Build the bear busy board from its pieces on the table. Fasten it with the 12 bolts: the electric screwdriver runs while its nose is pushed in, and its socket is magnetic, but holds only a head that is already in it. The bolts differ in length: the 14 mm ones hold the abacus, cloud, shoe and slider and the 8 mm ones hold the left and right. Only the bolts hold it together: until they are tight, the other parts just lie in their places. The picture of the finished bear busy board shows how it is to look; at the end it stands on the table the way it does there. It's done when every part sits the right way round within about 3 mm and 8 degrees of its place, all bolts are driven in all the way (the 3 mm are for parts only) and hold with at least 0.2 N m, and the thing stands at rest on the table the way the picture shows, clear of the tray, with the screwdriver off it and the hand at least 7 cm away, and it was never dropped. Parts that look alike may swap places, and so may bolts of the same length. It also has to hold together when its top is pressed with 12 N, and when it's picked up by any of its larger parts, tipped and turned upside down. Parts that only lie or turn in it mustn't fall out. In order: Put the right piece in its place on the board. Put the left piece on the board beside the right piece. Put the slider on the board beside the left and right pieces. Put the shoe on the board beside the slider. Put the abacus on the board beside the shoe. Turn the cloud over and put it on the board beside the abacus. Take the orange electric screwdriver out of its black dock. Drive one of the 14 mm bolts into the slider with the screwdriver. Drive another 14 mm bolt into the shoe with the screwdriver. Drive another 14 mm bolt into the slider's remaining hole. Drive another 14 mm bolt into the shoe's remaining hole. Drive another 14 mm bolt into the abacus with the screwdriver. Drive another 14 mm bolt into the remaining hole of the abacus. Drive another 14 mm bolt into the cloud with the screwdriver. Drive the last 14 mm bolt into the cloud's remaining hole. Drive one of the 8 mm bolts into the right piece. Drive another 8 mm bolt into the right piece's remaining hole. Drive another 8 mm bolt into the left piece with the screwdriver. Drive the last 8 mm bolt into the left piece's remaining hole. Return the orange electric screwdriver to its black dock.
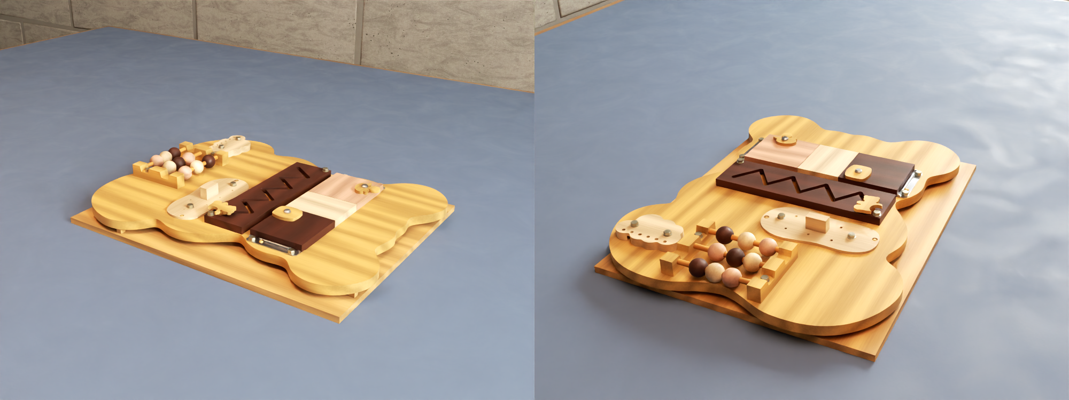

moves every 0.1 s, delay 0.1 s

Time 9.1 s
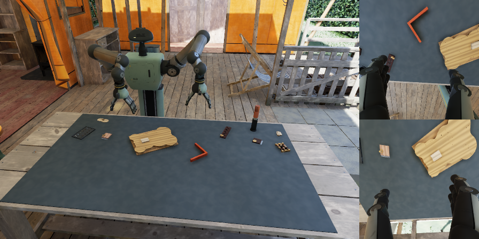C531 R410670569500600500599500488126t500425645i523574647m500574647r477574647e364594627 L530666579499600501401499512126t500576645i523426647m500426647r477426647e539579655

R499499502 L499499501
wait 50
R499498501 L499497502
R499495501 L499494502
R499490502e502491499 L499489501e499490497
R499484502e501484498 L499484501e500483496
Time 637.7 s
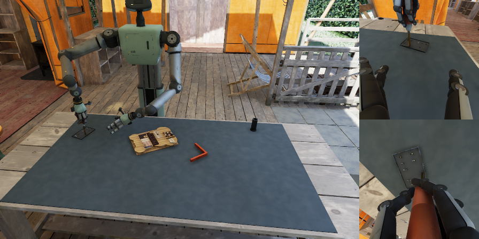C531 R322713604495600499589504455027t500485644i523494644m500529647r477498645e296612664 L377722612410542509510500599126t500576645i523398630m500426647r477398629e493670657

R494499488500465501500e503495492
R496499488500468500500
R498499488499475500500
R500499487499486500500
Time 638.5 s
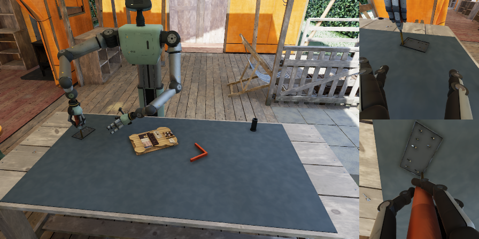C531 R320713595495600497600505508027t500485644i523494644m500529647r477498645e299611658 L377722612410542509510500599126t500576645i523398630m500426647r477398629e492670657

R505499500498504499500
Ri500497499
hold
hold
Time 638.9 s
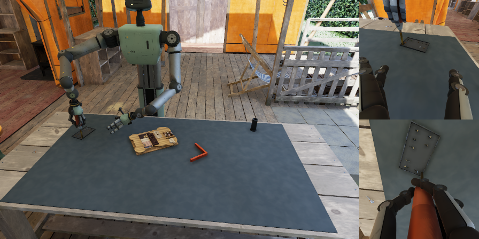C531 R320713595494600497600506504027t500484644i523494644m500529647r477498645e299611658 L377722612410542509510500599126t500576645i523398630m500426647r477398629e492670657

hold
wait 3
R504499500499499498500
R504499499499497497500
R504499499499494497500
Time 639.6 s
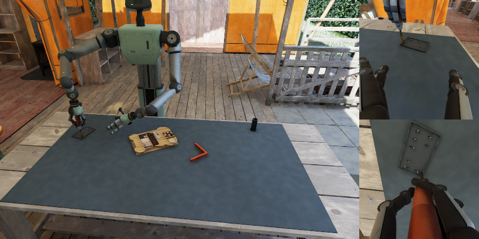C531 R320713594494600497600506506027t500484644i523494644m500529647r477498645e299611658 L377722612410542509510500599126t500576645i523398630m500426647r477398629e492670657

R504498499498489497500
R504496498498487497500
R504494498499488497500
R504492497499491497500
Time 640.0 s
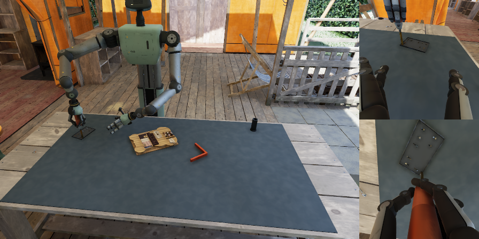C531 R321712593497600496597504524027t500485644i523494644m500529647r477498645e298610658 L377722612410542509510500599126t500576645i523398630m500426647r477398629e492670657

R501489497499495498500i500496498
R500489497
R500491497
R501493497
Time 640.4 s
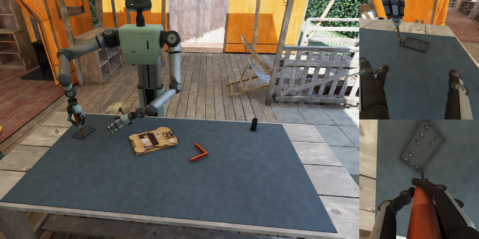C531 R321709592499600495596502528027t500485644i523494644m500529647r477498645e298609658 L377722612410542509510500599126t500576645i523398630m500426647r477398629e493670657

hold
hold
hold
hold
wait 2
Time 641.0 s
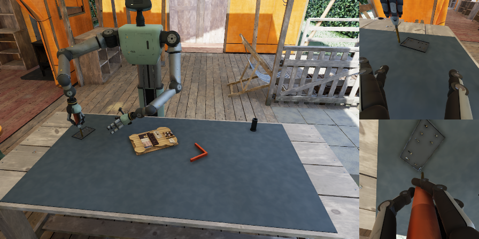C531 R321708591499600495596502528027t500485644i523494644m500529647r477498645e298608658 L377722612410542509510500599126t500576645i523398630m500426647r477398629e492670657

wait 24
R501499503499504500500
R502500507497511500500
R503501512493521498500r500499500
R503502516489531497500
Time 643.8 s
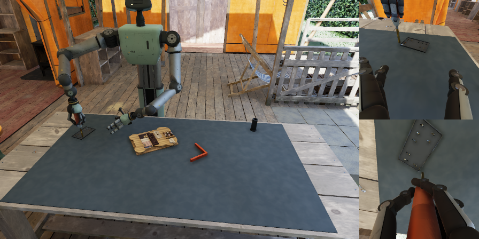C531 R322709593499600490599502511027t500485644i523494644m500529647r477499645e296609663 L377722612410542509510500599126t500576645i523398630m500426647r477398629e492670657

R504503518488537495500e486499531
R505505519487539493500
R504506519486540491500
R503506519485541489500
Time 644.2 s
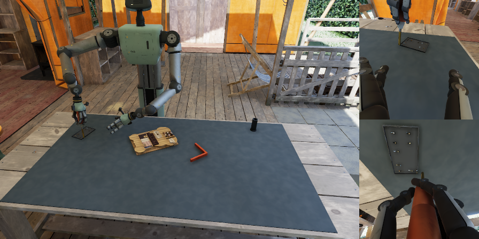C531 R323712600497596472588490454027t500485644i523494644m500529647r477498645e290609678 L377722612410542509510500599126t500576645i523398630m500426647r477398629e492670657

R503505519485541487500
R503504519486538485500
R504505519486536483500
R504506519485535482500
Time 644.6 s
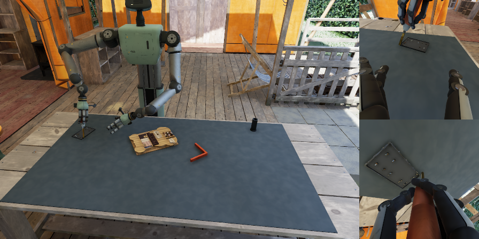C531 R324715608495589454543461419027t500485644i523494644m500529647r477498645e287607691 L377722612410542509510500599126t500576645i523398630m500426647r477398629e492670656

R504506520484536480500
R504506520484536478500
R504506520484534476500
R504506520484531475500
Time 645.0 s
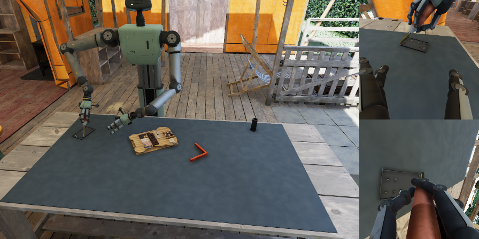C531 R326718616493578438481438424027t500485644i523493644m500529647r477498645e287608698 L377722612410542509510500599126t500576645i523398630m500426647r477398629e492670656

R504506519484529475500e504516503
R505505518484528474500
R505505518483528471500
R505507522483528468500
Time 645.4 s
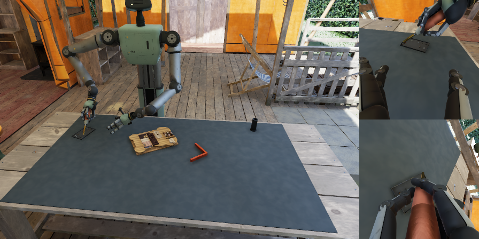C531 R327721623492564424428443460027t500485644i523493644m500529647r477498645e289617700 L377722612410542509510500599126t500576645i523398630m500426647r477398629e492670656

R504507520483525469500
R503508517484521471500
R503509513487517476500
R503510509491512482500
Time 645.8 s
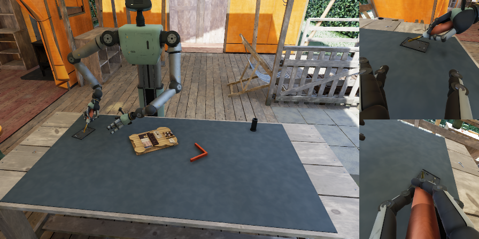C531 R328725631490549414403477498027t500485644i523493644m500529647r477498645e295629704 L377722612410542509510500599126t500576645i523398630m500426647r477398629e492670656

R502507505495507490500i500497499
R501504503498503497500
hold
hold
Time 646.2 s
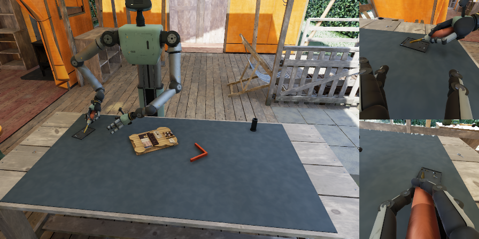C531 R329727632489546412401486505027t500485644i523493644m500529647r477498645e297634705 L377722612410542509510500599126t500576645i523398630m500426647r477398629e492670656

hold
hold
R501499501500500500500t500522489
hold
hold
hold
hold
hold
Rr500499499
hold
hold
Ri500497498
hold
hold
Ri500498499
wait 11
R500499499
R500500496
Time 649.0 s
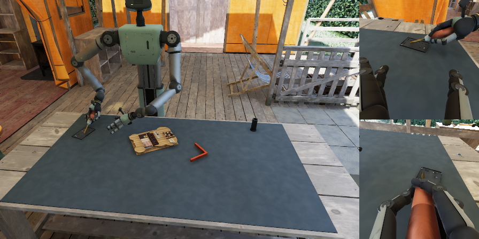C531 R328727632489546412401486505026t500485644i523493644m500529647r477498645e297634705 L377722612410542509510500599126t500576645i523398630m500426647r477398629e492670656

R500502491500499500500
R500503488
R499502490500499499500
R499502493
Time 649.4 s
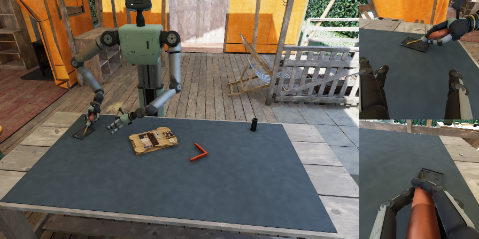C531 R328729627490546412401487504026t500485644i523493644m500529647r477498645e297634703 L377722612410542509510500599126t500576645i523398630m500426647r477398629e492670656

R500503496
R501504497e502503494
R502503497
R503501496
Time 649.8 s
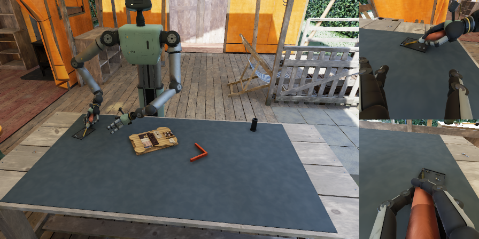C531 R328731625491545411401487504026t500485644i523493644m500529647r477498645e298636701 L377722612410542509510500599126t500576645i523398630m500426647r477398629e492670656

R503500497501500500500
R502499497
R502499497
hold
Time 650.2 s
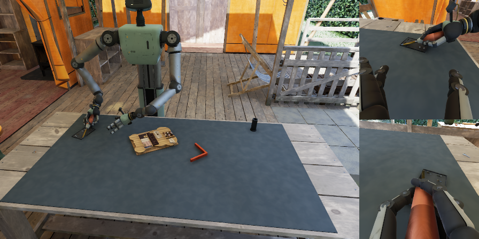C531 R328732623490546412401487504026t500485644i523493644m500529647r477498645e299636701 L377722612410542509510500599126t500576645i523398630m500426647r477398629e492670656

hold
R501499500
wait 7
R501499500
R501500499
hold
R501499500
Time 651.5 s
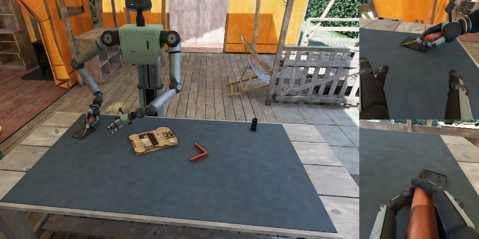C531 R328732622490546412401487504026t500485644i523493644m500529647r477498645e299637700 L377722612410542509510500599126t500576645i523398630m500426647r477398629e492670656

R501499500502498504500
R501500500503495511500
R501500500503492516500
R501500500503492517500
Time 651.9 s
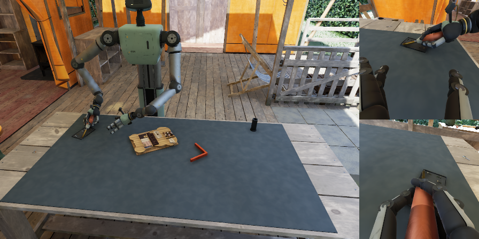C531 R328732623489546412403476499026t500485644i523493644m500529647r477498645e299637700 L377722612410542509510500599126t500576645i523398630m500426647r477398629e492670656

R501500500504492517500
R501500500504492517500
R501500500503492516500
R500500500503492516500i500499499
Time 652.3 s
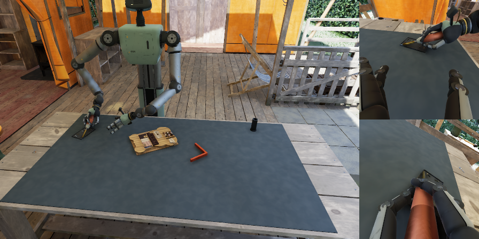C531 R328732623487547413413453487026t500485644i523493644m500529647r477498645e299637700 L377722612410542509510500599126t500576645i523398630m500426647r477398629e492670656

R500500500504491517500
R501500500504491517500m500468488
R501500500503492517500i500499500
R500500500503492517500
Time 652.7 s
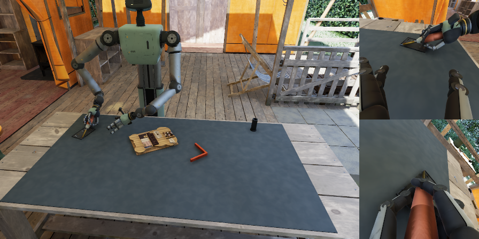C531 R327733623485548413430433475026t500486644i523493643m500529647r477498645e300638699 L377722612410542509510500599126t500576645i523398630m500426647r477398629e492670656

R500499500504492517500
R500499500504492517500
R500499500503492516500i500498499
R500499500503491516500
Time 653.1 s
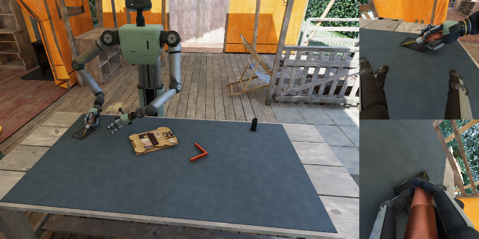C531 R327733623483548414452419465026t500485644i523493644m500529647r477498645e300639698 L377722612410542509510500599126t500576645i523398630m500426647r477398629e492670656

R501499499502495508500
R502499499500502494500
R502499499498506486500
R502498499498507483500
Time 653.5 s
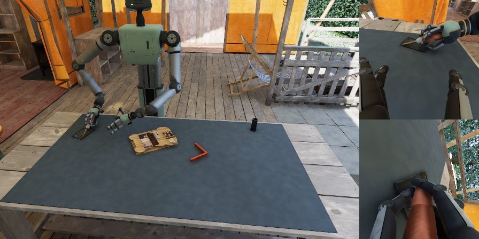C531 R327733623483548414456418464026t500485644i523493644m500529647r477498645e300639699 L377722612410542509510500599126t500576645i523398630m500426647r477398629e492670656

R502498499498507483500
R502499499498507483500
R501499499498507483500i500499500
R501498499498507483500
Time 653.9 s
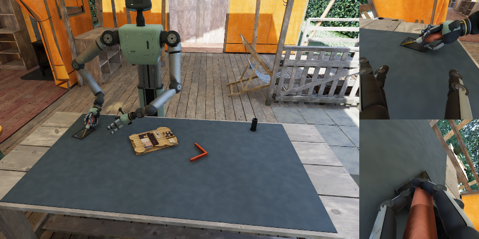C531 R327733623485548413433431474026t500485644i523493644m500529647r477498645e300638700 L377722612410542509510500599126t500576645i523398630m500426647r477398629e492670656

R502498499498507482500
R501498499498508482500
R501498499498508483500i500498499
R501498499498507483500
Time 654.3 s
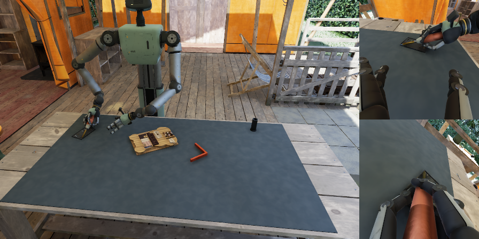C531 R328733623487547413415450485026t500485644i523493644m500529647r477498645e299637701 L377722612410542509510500599126t500576645i523398630m500426647r477398629e492670656

R501498499498507483500
R501499499498507482500
R501498499498507482500
R501498499498508483500
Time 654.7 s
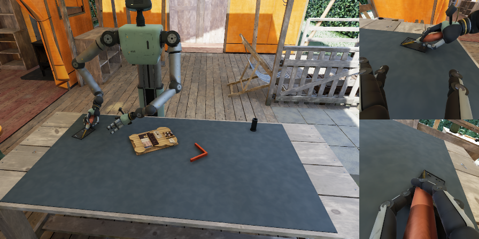C531 R328732622490546412404473497026t500485644i523493644m500529647r477498645e299637703 L377722612410542509510500599126t500576645i523398630m500426647r477398629e492670656

R501499499499506488500
R501499499500502494500
hold
hold
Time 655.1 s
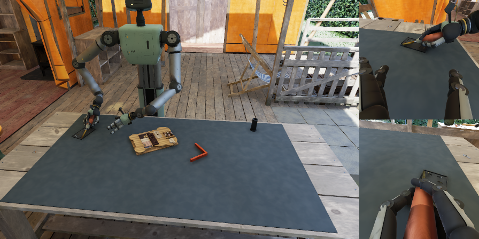C531 R328732622491545411401487504026t500485644i523493644m500529647r477498645e299637703 L377722612410542509510500599126t500576645i523398630m500426647r477398629e492670656

hold
hold
Re527516582
hold
Ri500499499
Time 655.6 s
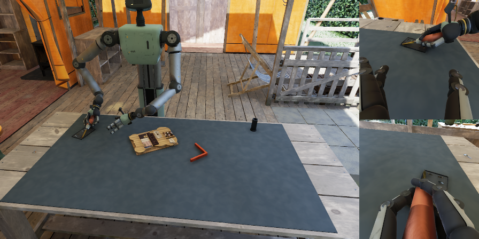C531 R331733621491545411401488504027t500487643i523493644m500532646r477498645e303641713 L377722612410542509510500599126t500576645i523398630m500426647r477398629e492669656

R488496504t500519490
Ri500499500
R497498499501499500500t500521489r500499500
Ri500501501
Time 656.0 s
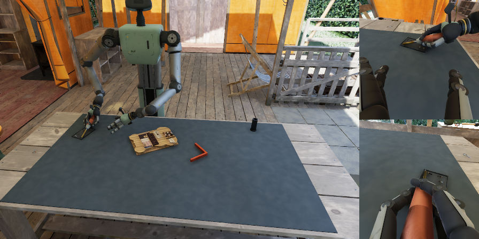C531 R329732622491546412401487504027t500486644i523492643m500530646r477498645e307641724 L377722612410542509510500599126t500576645i523398630m500426647r477398629e492669656

hold
hold
hold
R499498499
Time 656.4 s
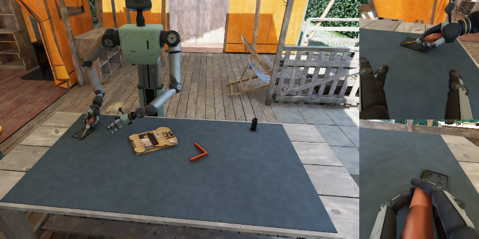C531 R329732622491546412401487504027t500486644i523492644m500530646r477498645e306641724 L377722612410542509510500599126t500576645i523398630m500426647r477398629e492669656

R499497500
R499494502
R499491505501501500500
R500486507502499502500
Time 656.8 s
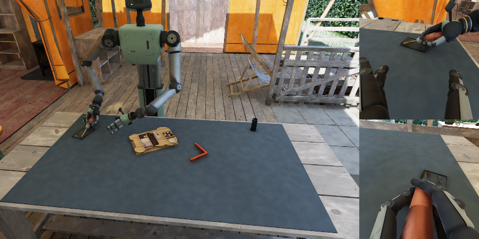C531 R328730623490547412401487504027t500486644i523492644m500530646r477498645e305639725 L377722612410542509510500599126t500576645i523398630m500426647r477398629e492669656

R501482506503497505500
R499481500507492514500
R498482492512486523500
R497483487515480530500
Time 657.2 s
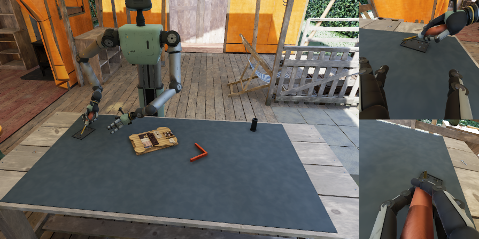C531 R327723623491554417406467489027t500486644i523492644m500530646r477498645e298630721 L377722612410542509510500599126t500576645i523398630m500426647r477398629e492669656

R497484486517476532500
R497484486518473533500
R497484485518471532500
R497484486518471529500
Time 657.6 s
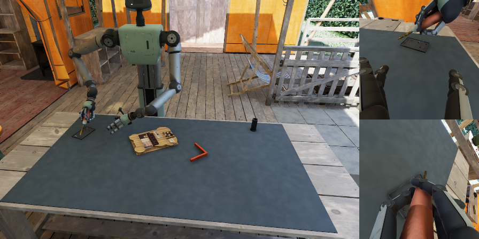C531 R326718616491571430444438445027t500486644i523492644m500530646r477498645e290618712 L377722612410542509510500599126t500576645i523398630m500426647r477398629e492669656

R497483486517470526500
R497483486517468524500
R496484485518466524500
R496484484518464522500
